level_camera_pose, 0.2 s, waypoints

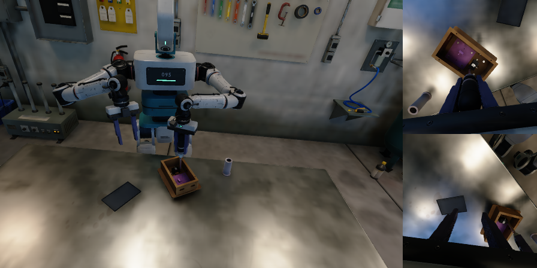R -279 626 841, 12 98 -17, 81 0 58, 60. L -36 684 863, 0 100 0, -96 0 28, 34. Base. Camera 855, 5 56 83, 100 -9 0
R430657460512598483581500558060 L491671466500600500404500528034 B500500500

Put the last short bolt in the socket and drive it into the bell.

L491672466500600500404500528024
